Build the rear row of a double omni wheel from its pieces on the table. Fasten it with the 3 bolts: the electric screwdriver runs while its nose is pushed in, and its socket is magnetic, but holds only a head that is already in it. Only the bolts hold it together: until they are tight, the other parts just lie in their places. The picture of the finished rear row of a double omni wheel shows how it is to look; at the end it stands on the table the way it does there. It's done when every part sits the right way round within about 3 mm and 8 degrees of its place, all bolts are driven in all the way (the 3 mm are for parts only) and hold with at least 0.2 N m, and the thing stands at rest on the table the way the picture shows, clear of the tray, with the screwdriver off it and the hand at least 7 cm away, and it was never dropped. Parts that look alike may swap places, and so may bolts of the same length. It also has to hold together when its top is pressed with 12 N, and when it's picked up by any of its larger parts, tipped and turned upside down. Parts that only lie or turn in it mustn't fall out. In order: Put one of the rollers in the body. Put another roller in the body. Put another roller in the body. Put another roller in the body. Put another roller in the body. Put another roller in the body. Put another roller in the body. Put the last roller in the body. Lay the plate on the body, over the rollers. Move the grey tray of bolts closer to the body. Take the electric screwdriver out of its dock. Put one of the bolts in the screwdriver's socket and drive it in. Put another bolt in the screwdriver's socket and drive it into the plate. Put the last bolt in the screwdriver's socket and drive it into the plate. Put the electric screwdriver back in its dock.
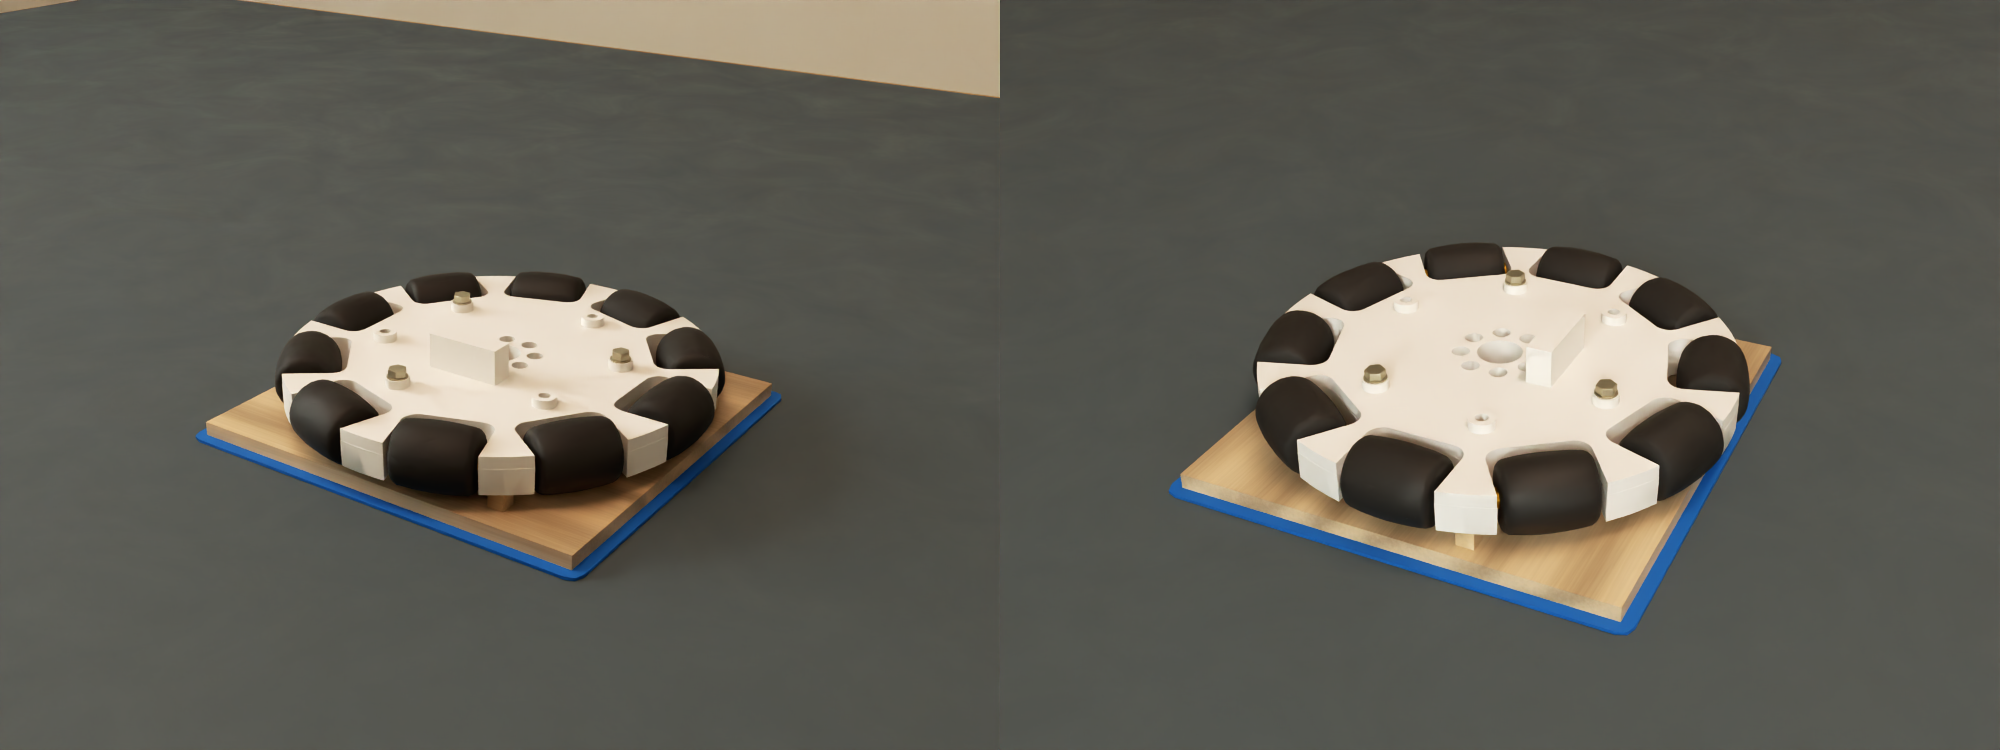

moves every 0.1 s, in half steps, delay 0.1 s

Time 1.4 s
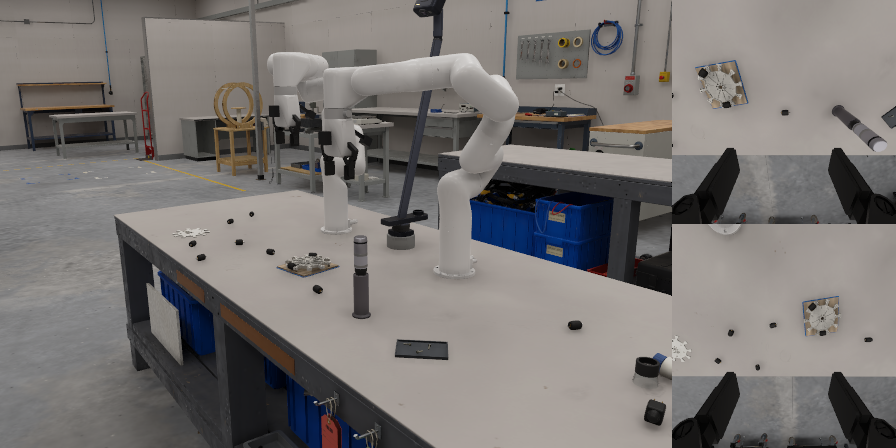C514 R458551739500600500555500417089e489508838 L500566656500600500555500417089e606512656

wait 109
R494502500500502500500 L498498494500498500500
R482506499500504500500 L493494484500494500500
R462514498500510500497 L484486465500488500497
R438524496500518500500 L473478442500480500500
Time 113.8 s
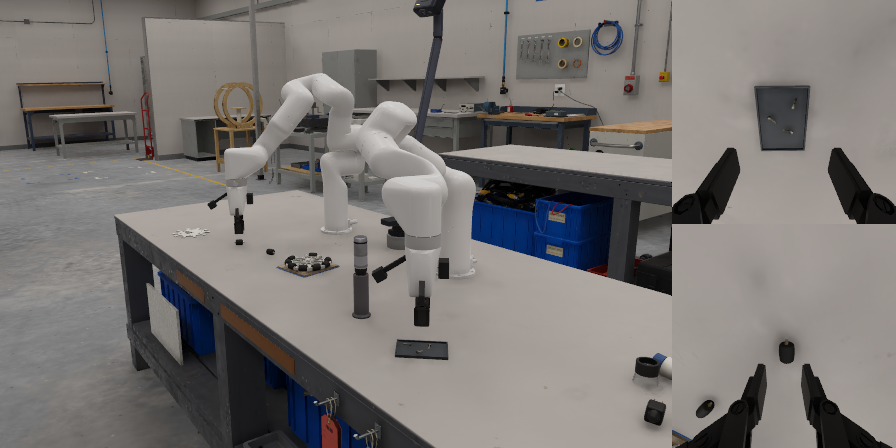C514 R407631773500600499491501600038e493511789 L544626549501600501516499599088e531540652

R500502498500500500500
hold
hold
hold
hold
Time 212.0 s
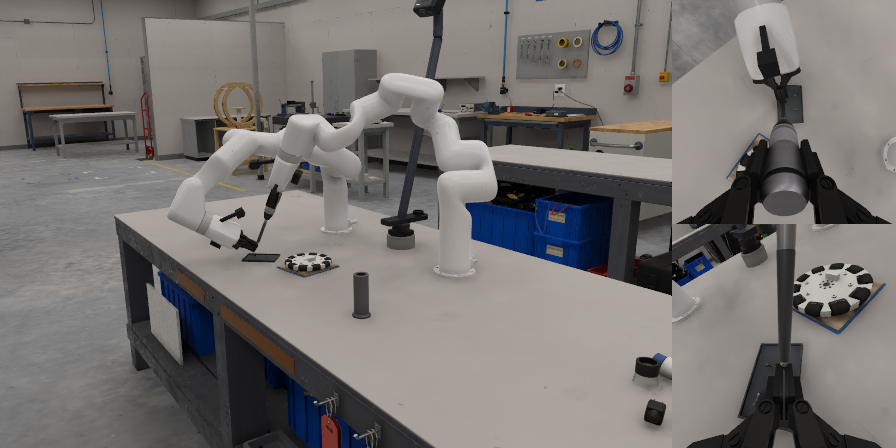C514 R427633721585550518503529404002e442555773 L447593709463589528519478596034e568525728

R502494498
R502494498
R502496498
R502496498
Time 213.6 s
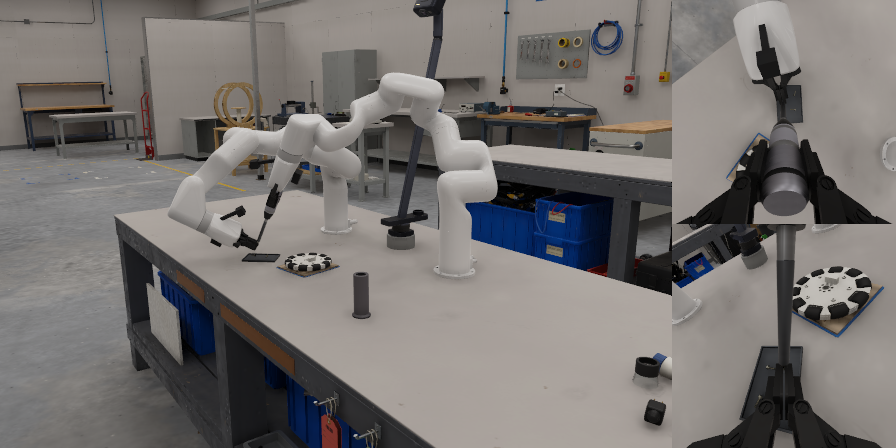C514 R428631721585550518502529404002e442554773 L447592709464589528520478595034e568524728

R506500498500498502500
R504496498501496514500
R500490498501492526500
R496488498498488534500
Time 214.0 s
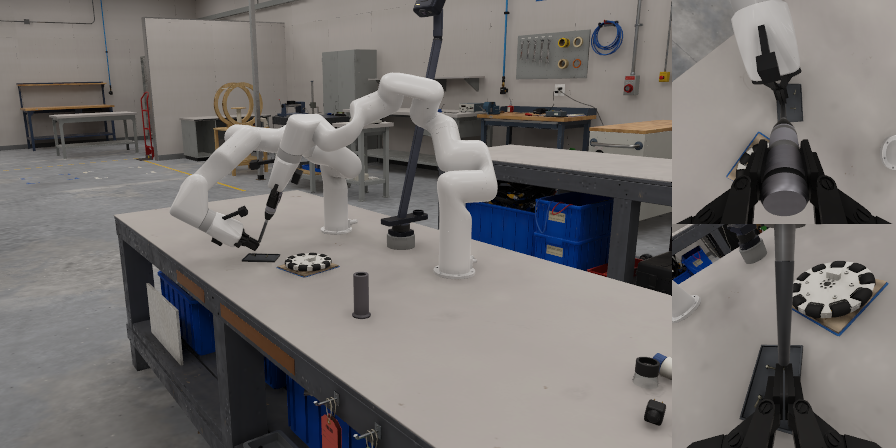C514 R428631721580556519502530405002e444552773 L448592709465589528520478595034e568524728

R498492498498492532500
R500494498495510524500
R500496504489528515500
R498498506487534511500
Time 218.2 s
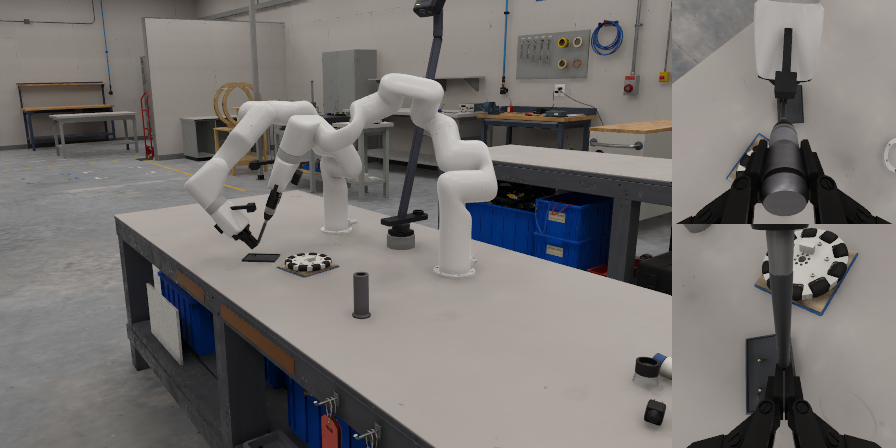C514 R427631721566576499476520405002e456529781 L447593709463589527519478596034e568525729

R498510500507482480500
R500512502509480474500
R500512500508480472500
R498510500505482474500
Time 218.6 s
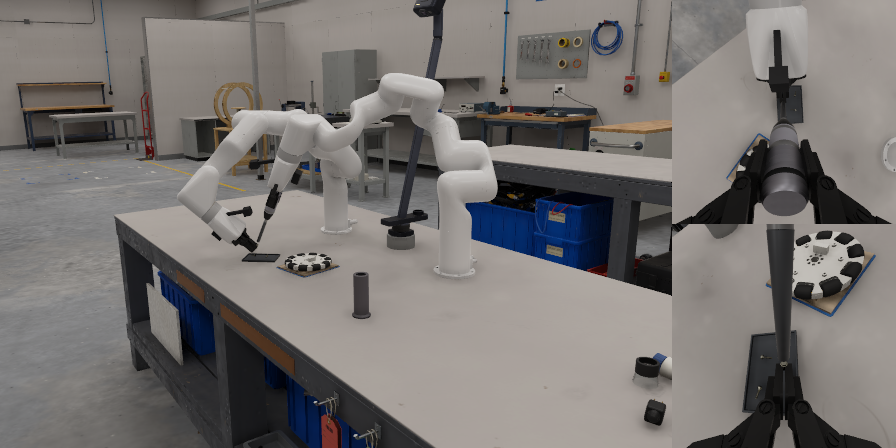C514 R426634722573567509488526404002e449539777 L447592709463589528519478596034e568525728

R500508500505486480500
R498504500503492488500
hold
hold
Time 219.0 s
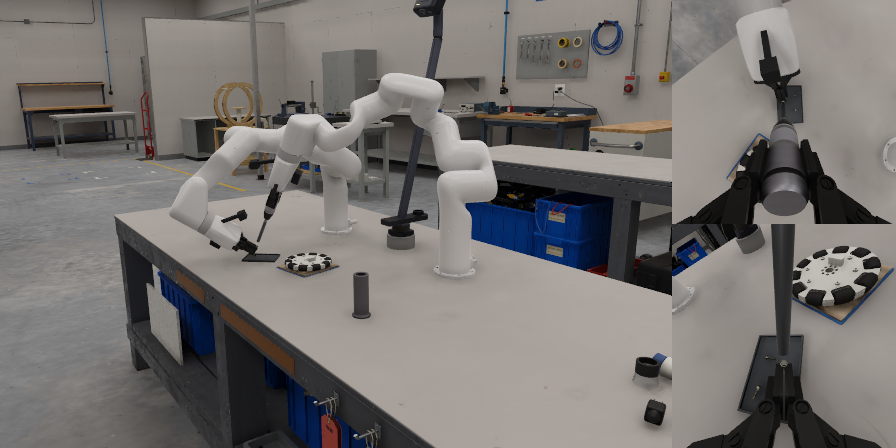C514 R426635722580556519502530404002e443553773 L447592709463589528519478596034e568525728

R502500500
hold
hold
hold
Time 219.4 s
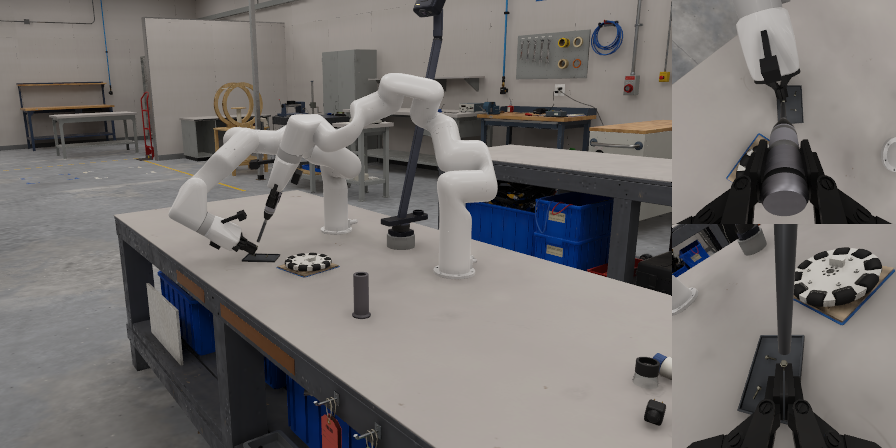C514 R426635722581555519502530405002e443553773 L447592709463589528519478596034e568524728

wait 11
R500498500
R502494498500500496500
R502490496500502494500
R502488498500502492500
R502488498500502492500
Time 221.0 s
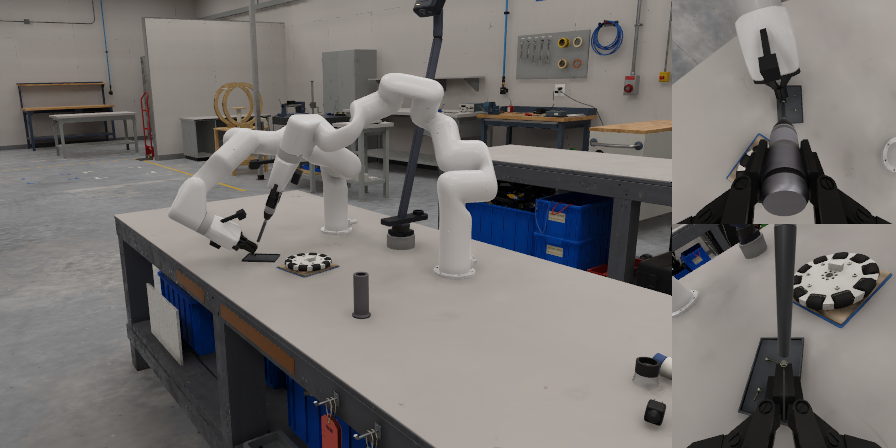C514 R426634722582554519503530405002e442554773 L447592709463589528519478596034e568524728

R504492498
R502494498
R500494498
R502494498
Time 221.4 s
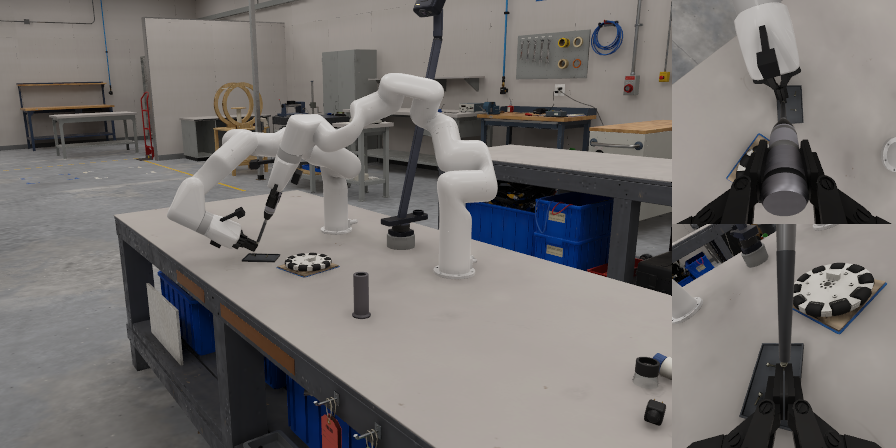C514 R427632721584551518503530405002e441555774 L447592709463589528519478596034e568524728

R502496498
R502496498
R500500500
hold
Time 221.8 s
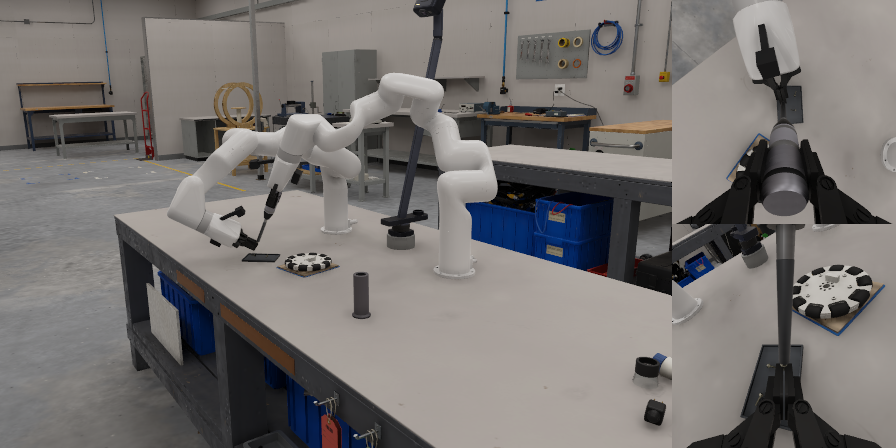C514 R427631721584551518503530405002e442555774 L447592709463589528519478596034e568524728

hold
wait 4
R500498498
R502496498
R504496498
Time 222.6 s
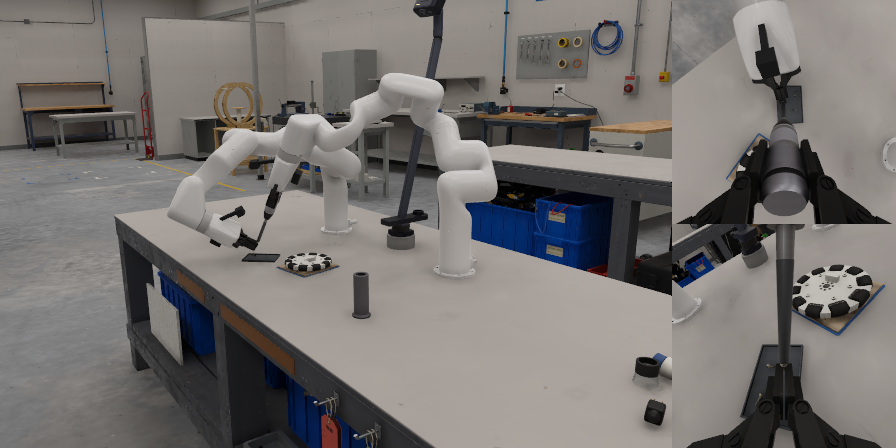C514 R427631721584551518503530405002e441555774 L447592709463589528519478596034e568524728

R506496500
R506498500
R506498498500500500500
R504498498499496512500
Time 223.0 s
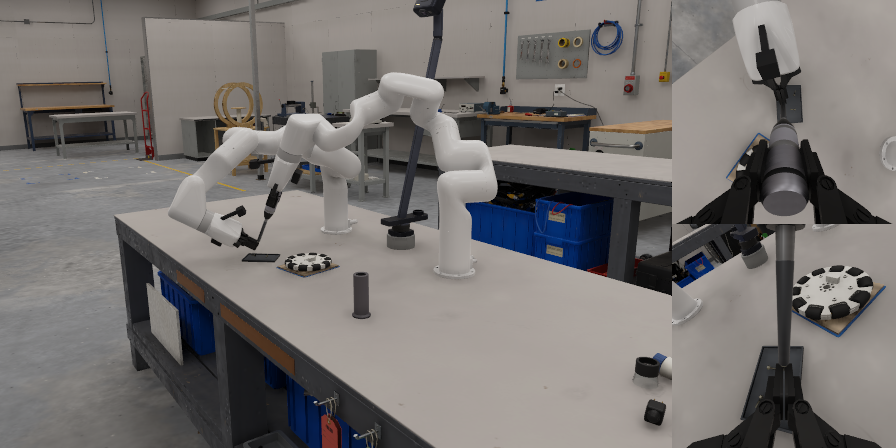C514 R428631721584551518503530405002e442554774 L447592709464589528520477595034e568524728

R500494498499492526500
R496490498498490534500
R496490498498490532500
R498494500497506524500
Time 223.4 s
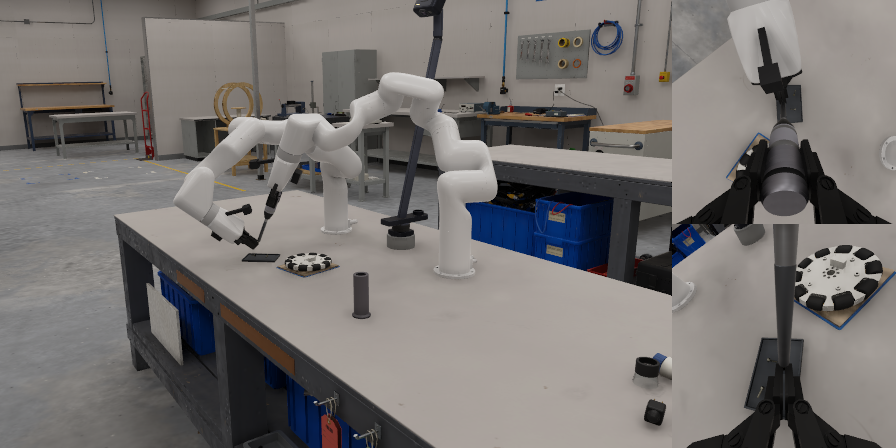C514 R427630721572565522502530405002e447545774 L447592709464589529520477595034e568524728

R500494502491524518500
R498496506487534511500
R500496504485536511500
R504496504487536509500
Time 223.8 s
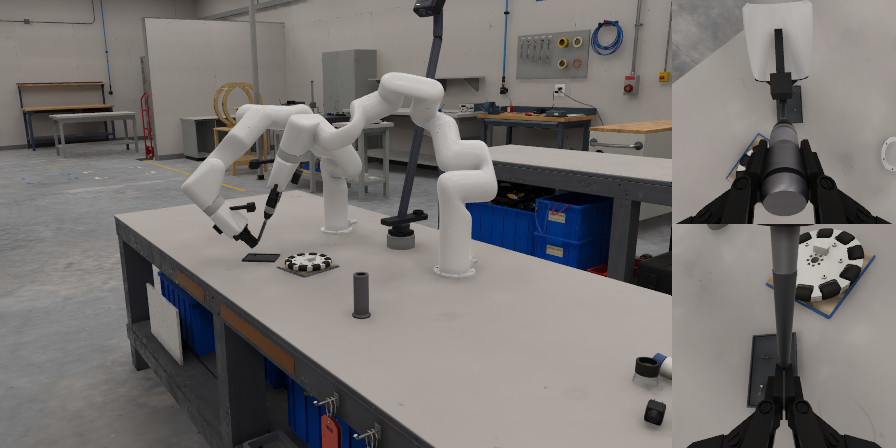C514 R427630721566575506483523404002e454532779 L447592709463589529519477595034e568524728

R502496506487536511500
R502498504492522508500
hold
hold
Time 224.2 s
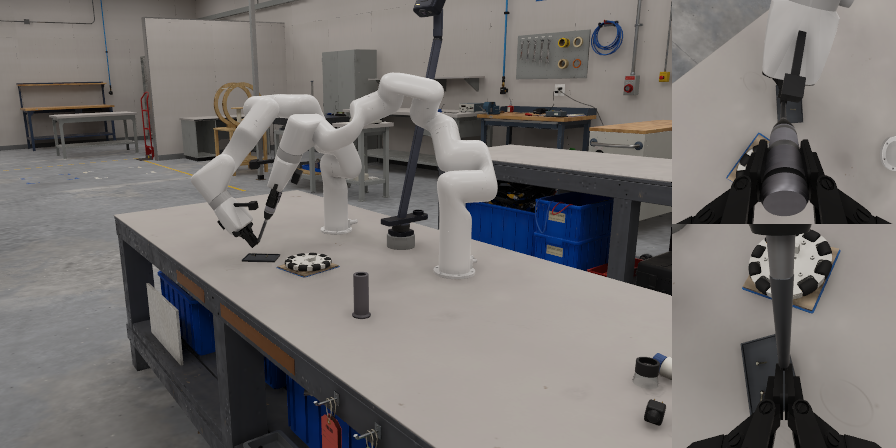C514 R428630722560579487462514408002e459523786 L447592709464589528520478595034e568524728

hold
R500498500
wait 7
R500502502
R498508504
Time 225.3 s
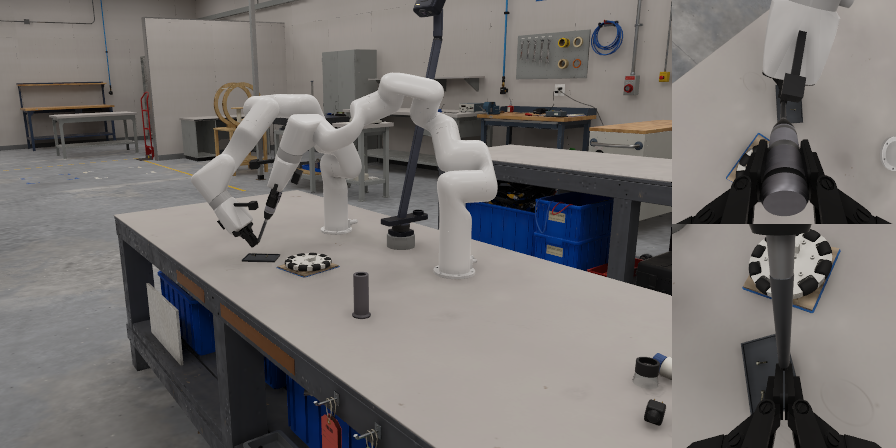C514 R427629722560579488463514408002e460523787 L447592709464589528520477595034e568524728

R496514504500500498500
R494516506
R494514504504492494500
R496508498507482486500
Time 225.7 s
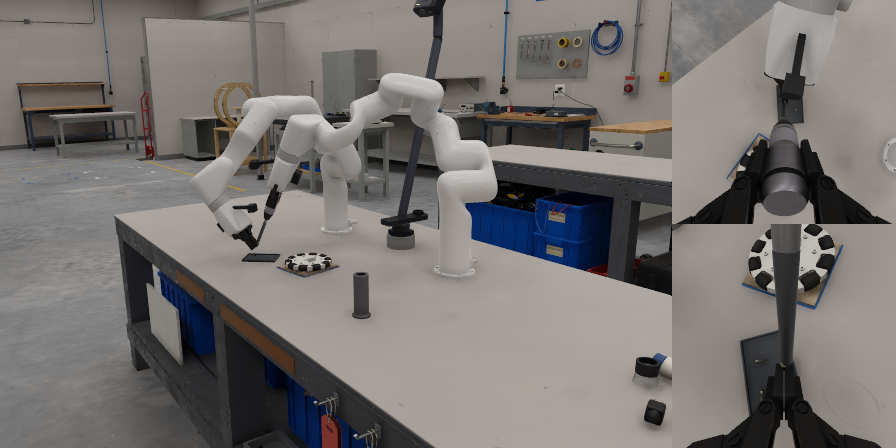C514 R427632723562578488463515408002e458524786 L447592709463589528519478596034e568525728

R498508496509476480500
R498508498509474478500
R500508498507474476500
R500508496507476476500
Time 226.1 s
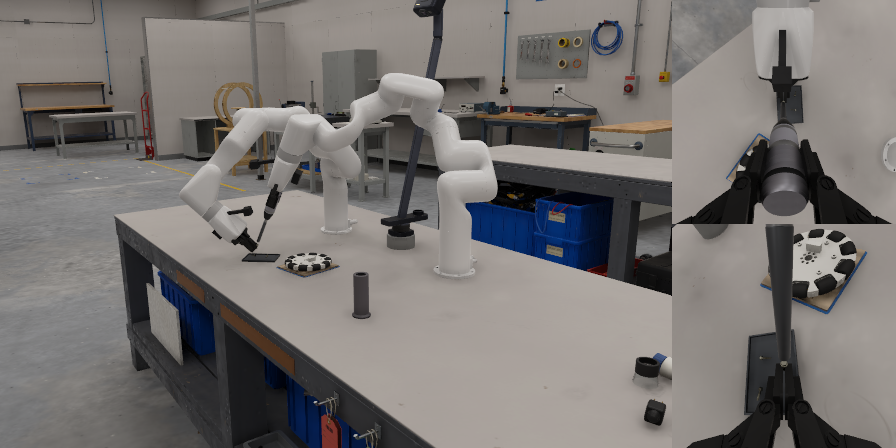C514 R426634722572569505483524405002e451534780 L447592709463589528519478596034e568524728

R498508498507478476500
R500506498505482478500
R500504500505488486500
hold
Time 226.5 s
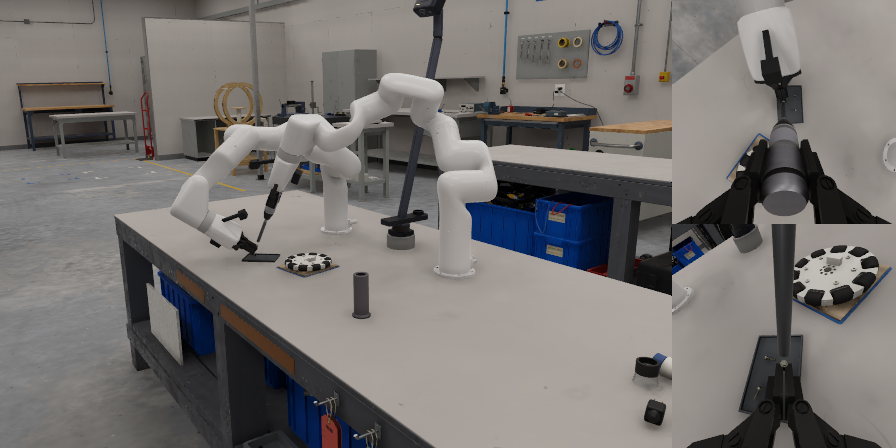C514 R426635722580557518501530405002e443550775 L447592709463589528519478596034e568524728

hold
hold
hold
hold
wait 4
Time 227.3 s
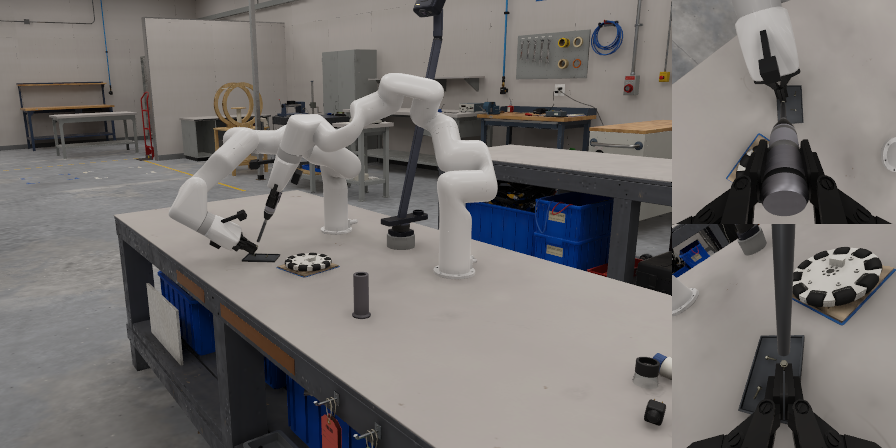C514 R426635722581556520502530405002e442553774 L447592709463589528519478596034e568524728

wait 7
R500496498500502496500
R502492498498502492500
R502490500499502490500
R502490498501502490500
R502492498
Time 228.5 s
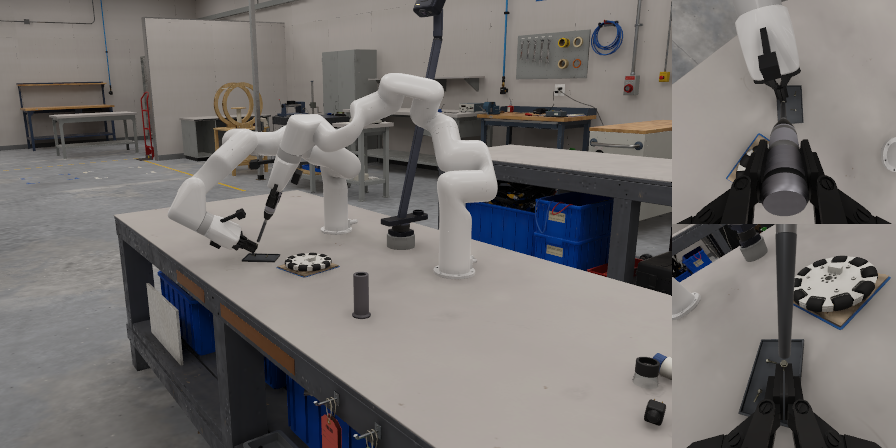C514 R426634722583552518503529404002e441555774 L447592709463589528519478596034e568524728

R504494498
R502492498
R502494498
R504494498
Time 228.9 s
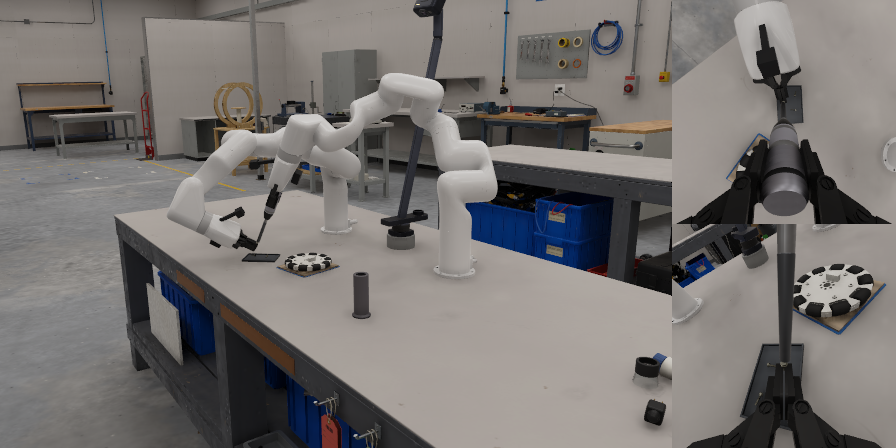C514 R427632721585550518503530405002e441556774 L447592709463589528519478596034e568524728

hold
R500500500
hold
hold
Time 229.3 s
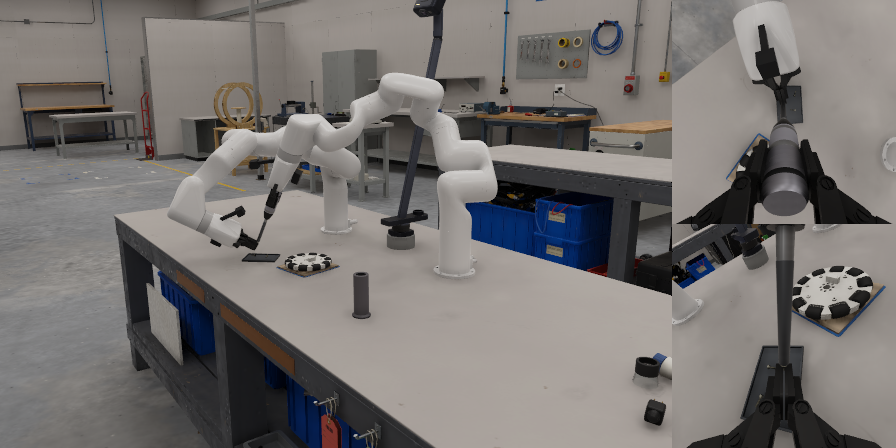C514 R427632721585550518503530405002e441555774 L447592709463589528519478596034e568524728

hold
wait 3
R502498500
R502496498
hold
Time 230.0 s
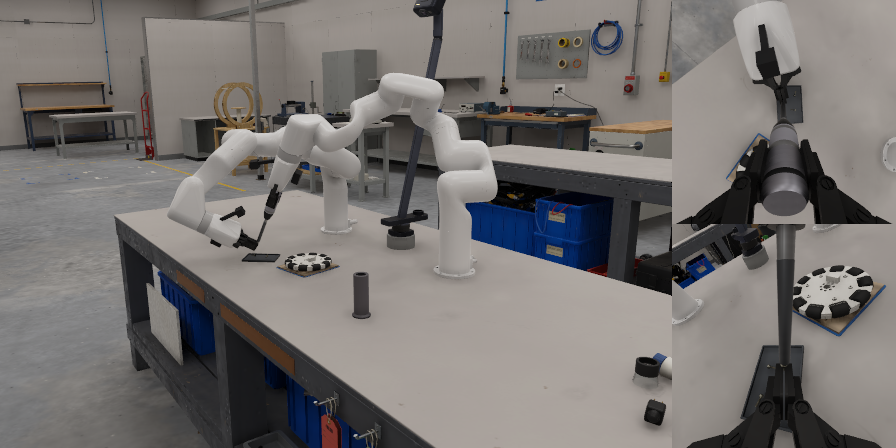C514 R427632721585550518503530405002e441555774 L447592709463589528520478596034e568524728

R502498498
R506498500
R506498500
R504498498500500502500
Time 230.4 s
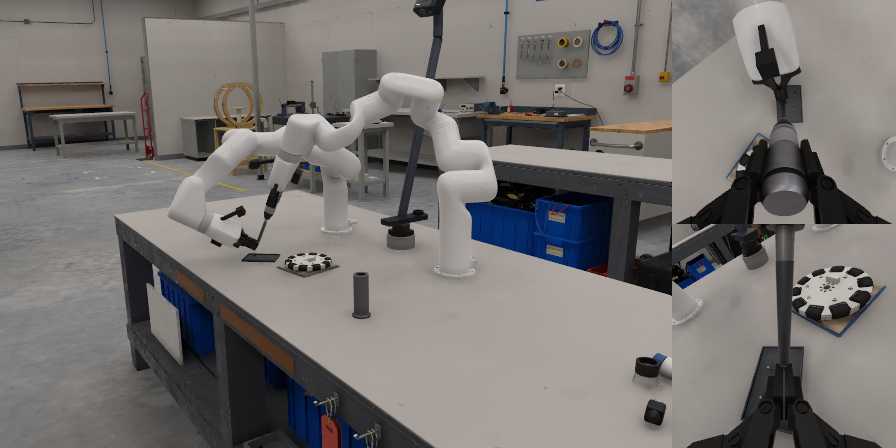C514 R428631721585550518503530405002e441555774 L447592709464589528520477595034e568524728

R502498498499496514500
R500494498498492528500
R496492496498490534500
R496492496498494532500
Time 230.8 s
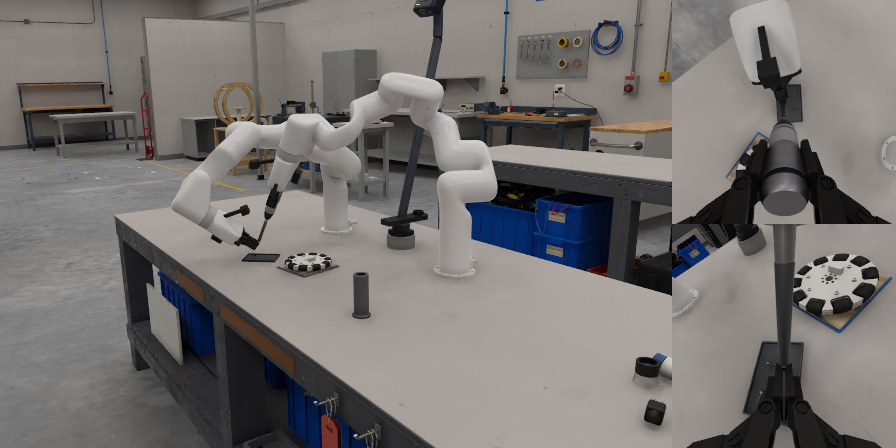C514 R428631721576561521502530405001e444548774 L447592709464589528520477595034e568524728

R498496500495512522500
R498496504489528515500
R500496506487536511500
R502496504487536511500 L500500502
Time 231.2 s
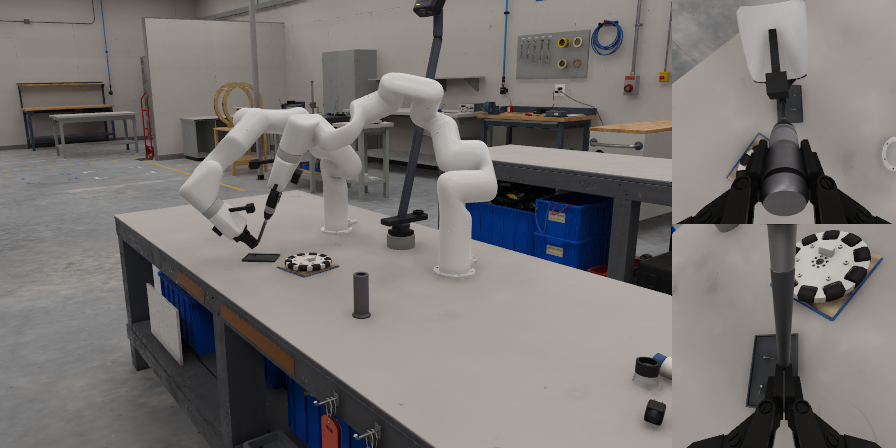C514 R427630721568573510487525404002e451535778 L447592709464589528520478595034e568524728

R502496504487534511500
R502496504487530509500
R500496502492518506500
R498500502
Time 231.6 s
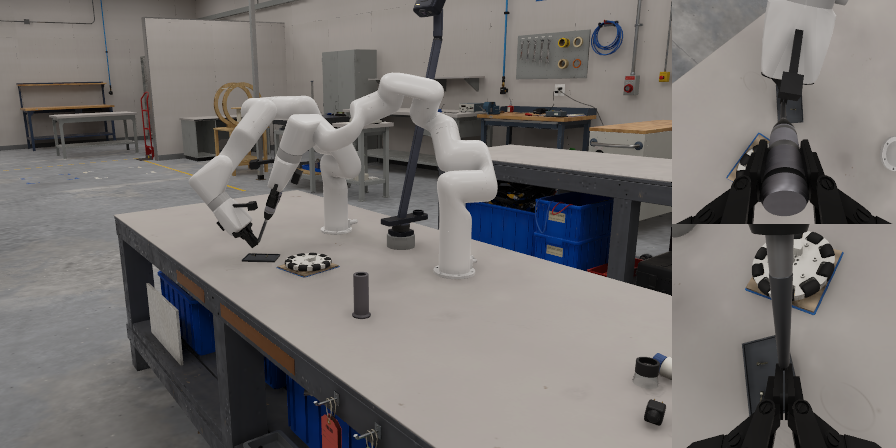C514 R427630722562578488464515408002e457524786 L447592709464589528519478596034e568524728

R500500500500502500500
hold
hold
hold
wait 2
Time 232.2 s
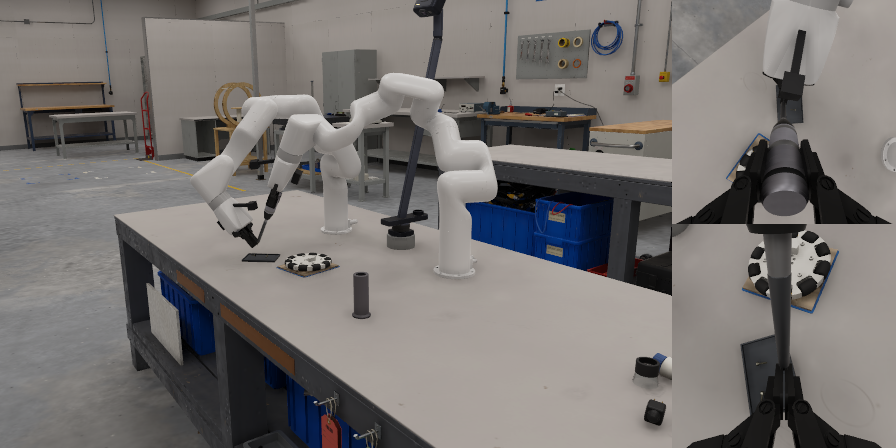C514 R427630722561578487462515409002e458523787 L447592709463589528519478596034e568524728

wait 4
R502500500498504502500
R502498500494516506500
R502498502490530507500
R504498504487536509500
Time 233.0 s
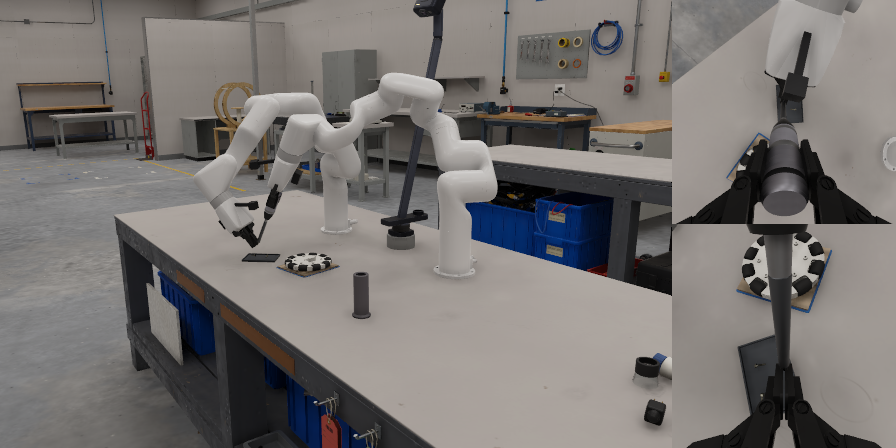C514 R428630722558579480455511412002e460521789 L447592709464589528519478596034e568524728

R506500504487536511500
R504498502487534511500
R504498504489530509500
R502500502494518506500
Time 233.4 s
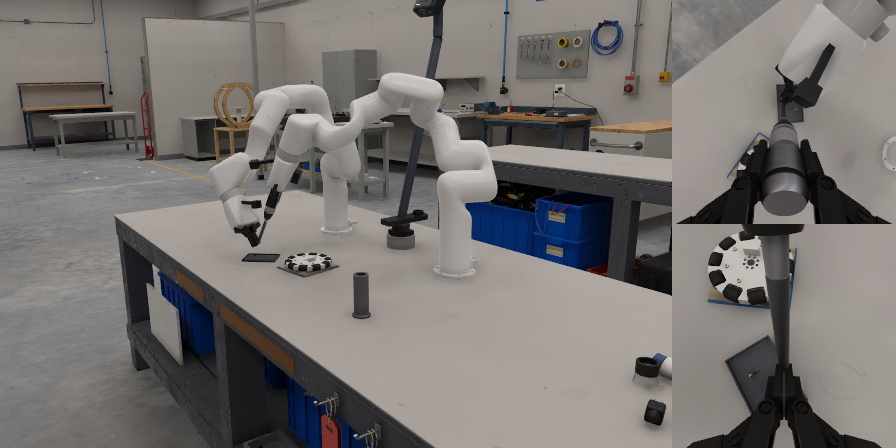C514 R428630723544580459433499426002e467514796 L447592709464589528519478596034e568524728

R502500500
hold
hold
hold
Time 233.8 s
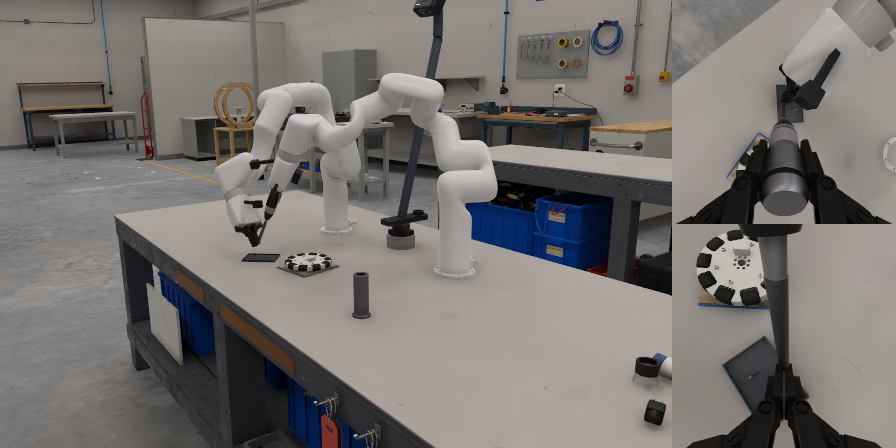C514 R429630723540580456429496430002e470513798 L447592709464589528519478596034e568525728

hold
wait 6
R500498500500498498500
R500498498502494496500
R498496498504490496500
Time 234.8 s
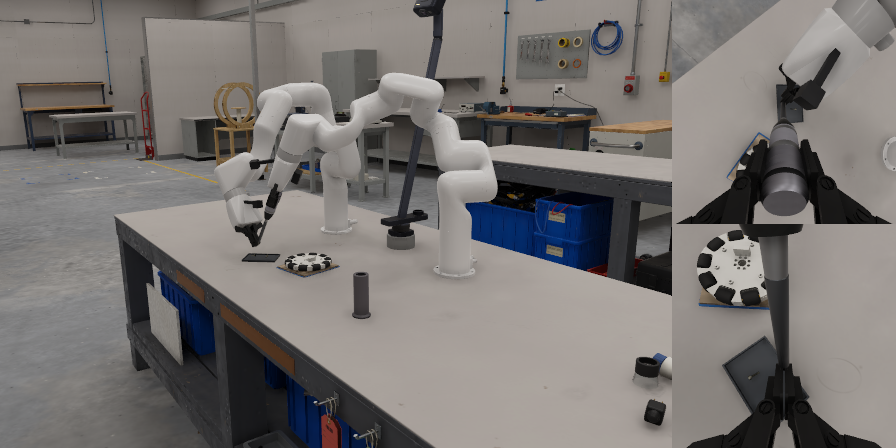C514 R429630723540580456429497429002e470513798 L447592709464589528519478596034e568524728

R500498498504488496500
R500498500504488496500
R500498498502488496500
R500498498502490496500
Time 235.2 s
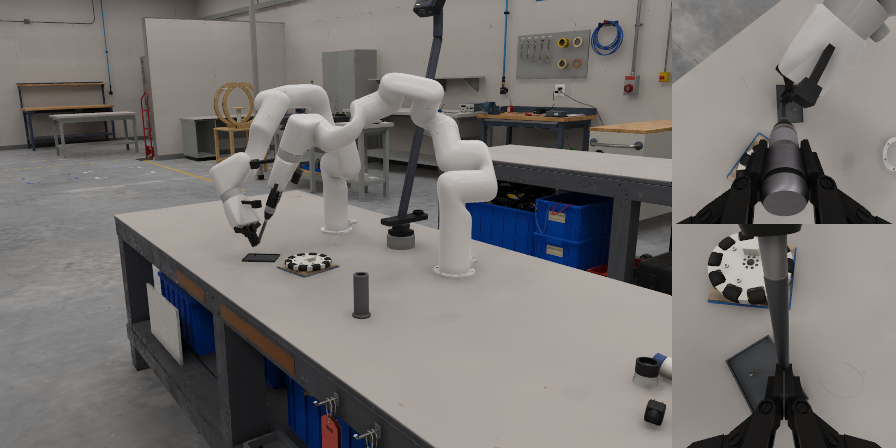C514 R428629723546580462435501424002e467514796 L447592709464589528519478596034e568524728

hold
hold
hold
hold
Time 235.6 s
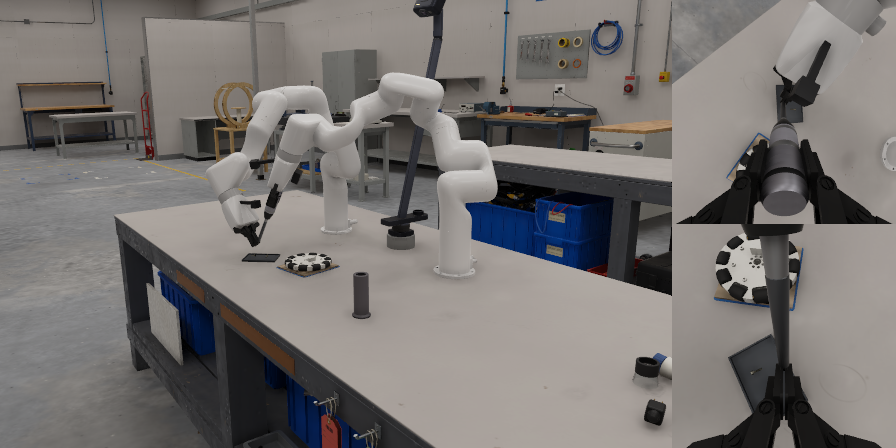C514 R428629723548580465438503421002e466515795 L447592709464589528519478596034e568524728

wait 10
R502498500500500500514
R502498500500500500506
hold
hold
R498500500
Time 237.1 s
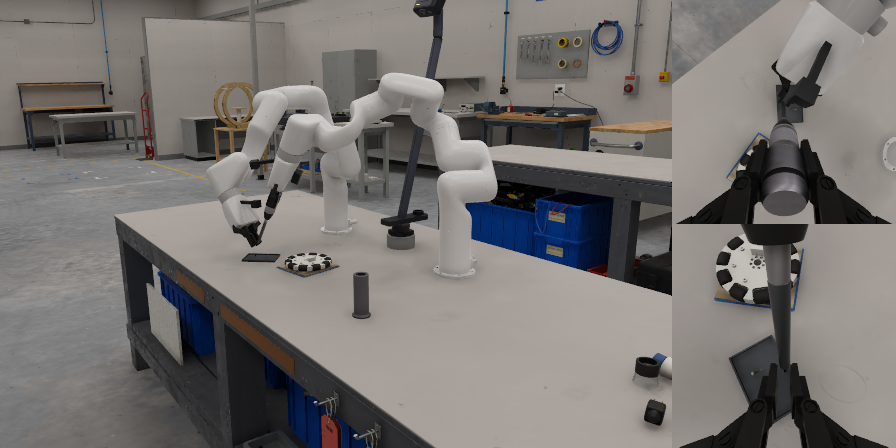C514 R429629723548580465439503421012e466515795 L447592709464589528519478596034e568524728

hold
R494500504
R489496509500498502500
R481488513501496510500 L502492498
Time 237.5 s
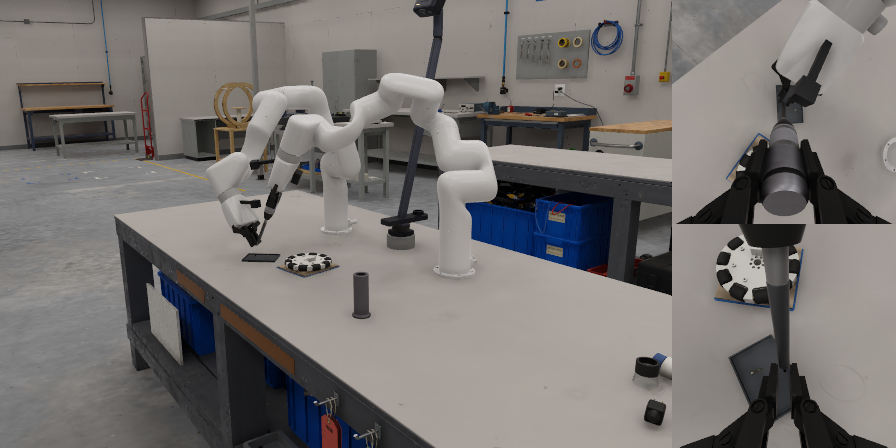C514 R428629723548580465439503421012e466515795 L447593709463589528519478596034e568524728

R479476515503492522500 L506482494
R481468513506488530500 L519474489498500498500
R481468515508486533500 L537470482496500494500
R481470515508484533500 L560472473493500488500
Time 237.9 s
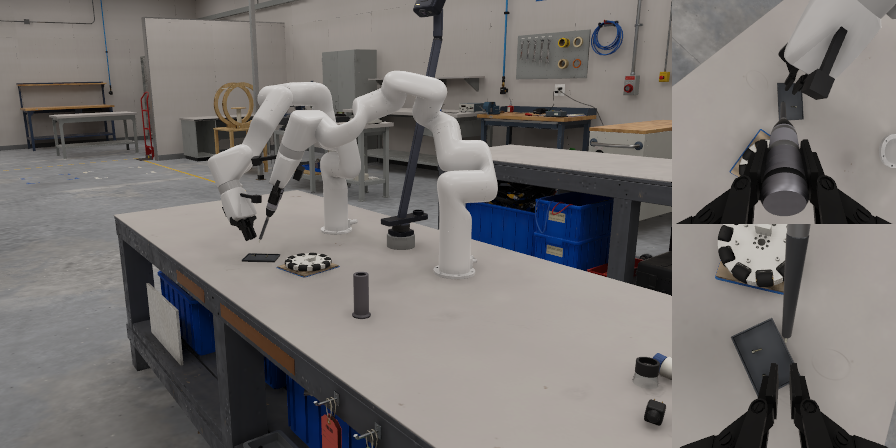C514 R424624726536588470444495417012e471512798 L450589707464590527519479596034e570523728

R485478515508484533500 L580480460487500479500
R491488514510484533500 L591486457483500475500e533508518
R499500516512484533500 L591490455481500475500
R505512518512484533500 L574498462481500475500
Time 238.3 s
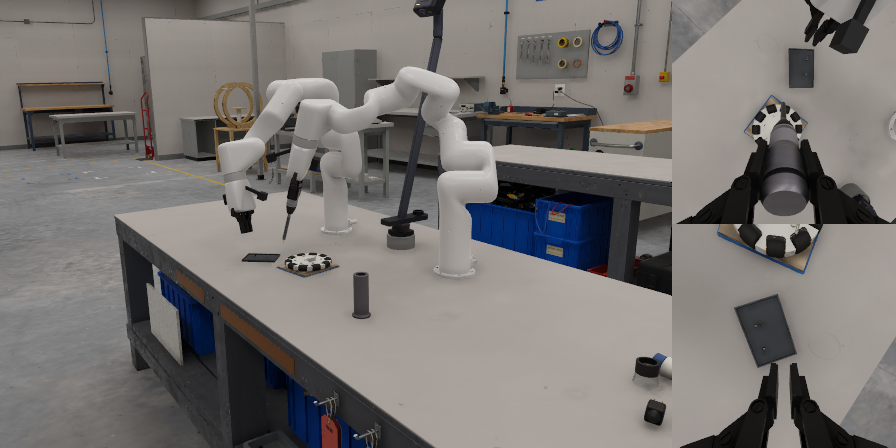C514 R421620730517597480457489410012e478509803 L467585699477596517516486598034e578523730

R509522519512484533500 L552514471482500471500
R509528517512484531500 L531526484482500471500
R509534515514484531500 L514532493483500477500
R505534510516484529500 L504524498489502485500
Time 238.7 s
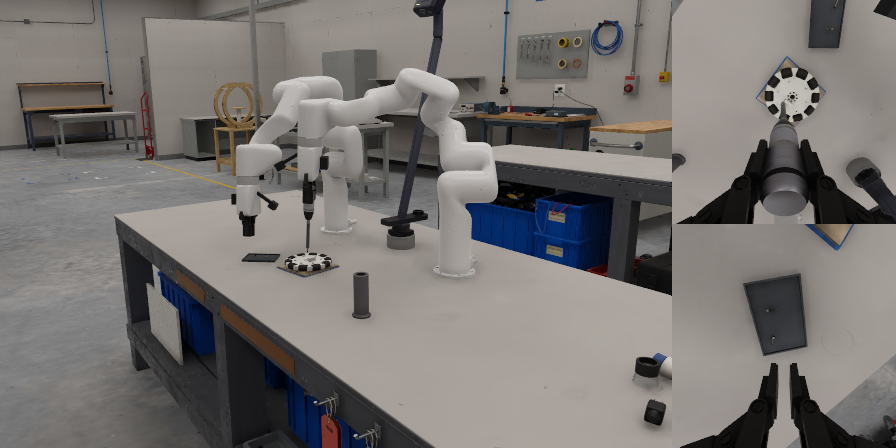C514 R422625733496599490471489405012e483507805 L477588694497600504514496599034e578525732

R504532504516484529500 L500512500
R500532504516484529500
R502532500516484529500 L498500502500500500500
R502530500515486525500 L500498500
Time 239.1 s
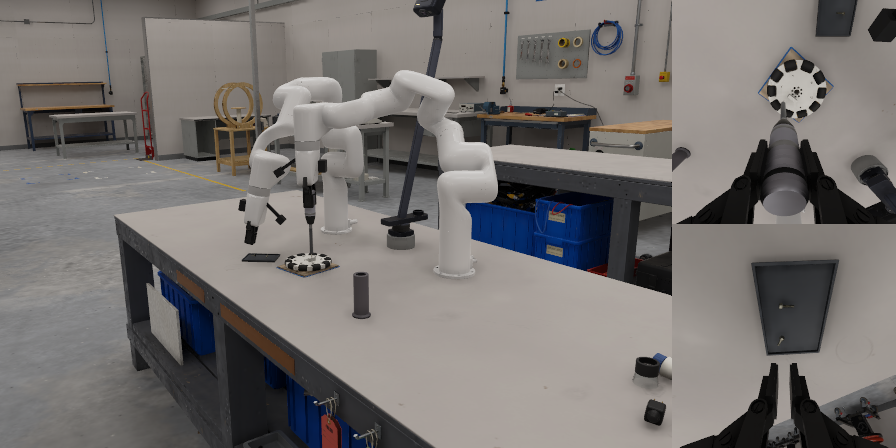C514 R423632734475597500484496401012e482508802 L477591694501600501515499599034e575527733

R500528500509492515500
R498522500
hold
hold
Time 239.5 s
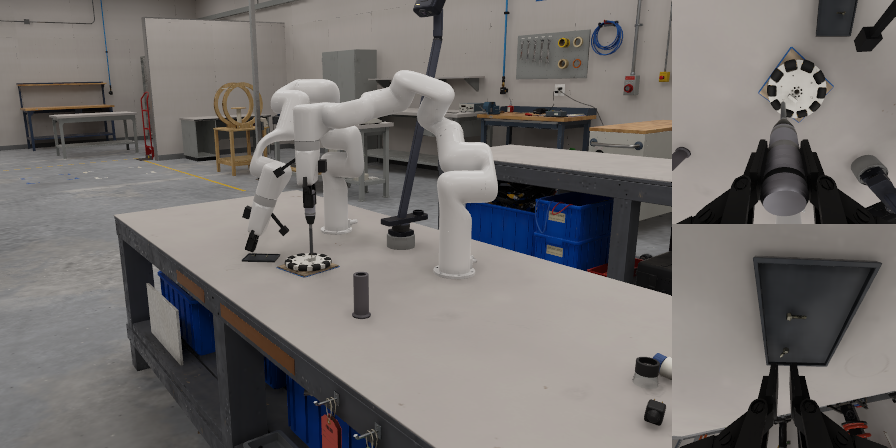C514 R423637734467594504489500401012e480510797 L477591694501600501515499599034e575527733

hold
hold
hold
hold
hold
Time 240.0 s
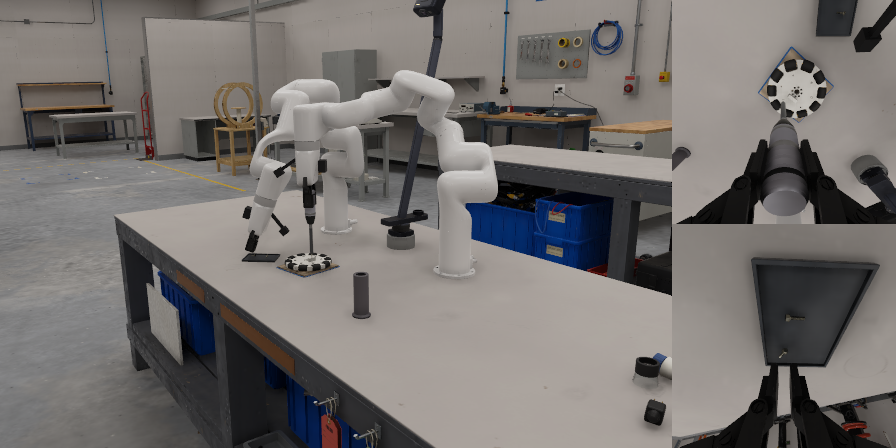C514 R423637734467594504489500401012e480510797 L477591694501600501515499599034e575527733

hold
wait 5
L500500500
L500504500
L502508500
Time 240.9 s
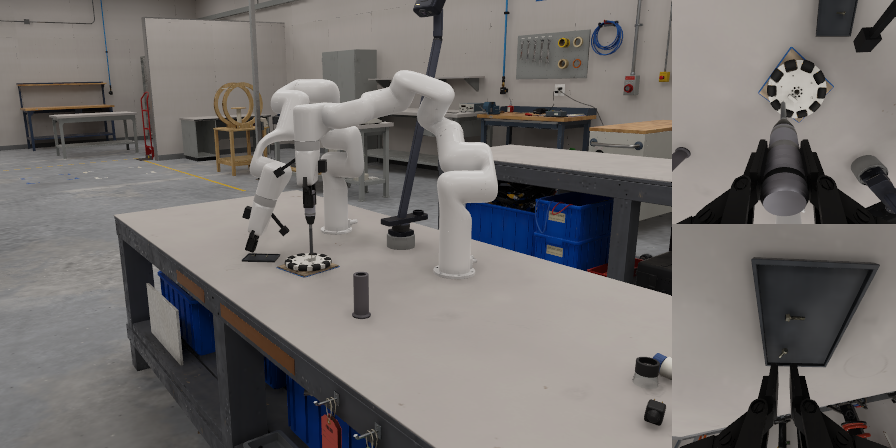C514 R423637734467594504489500401012e480510797 L477591694501600501515499599034e575527733

L504510498
L504510500
L504510500
L502508500
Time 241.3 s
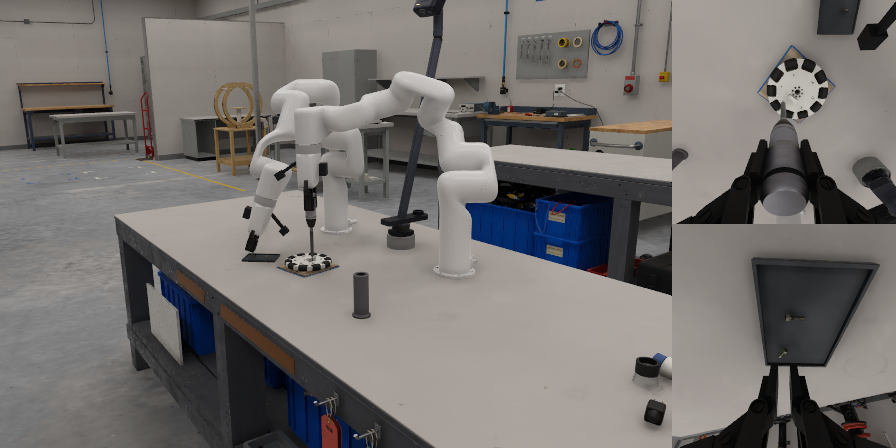C514 R423637734467594504489500401012e480510797 L478594694501600501515499599034e576527733

L500504500
L500504502
L500504500
L500508500
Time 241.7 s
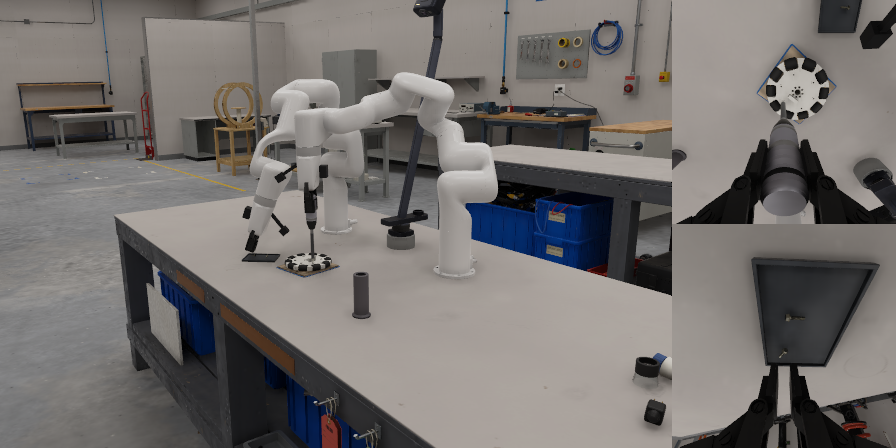C514 R423637734467594504489500401012e480510797 L478595694501600501515499599034e576527733

L500508498
L500508498
L500506500
hold
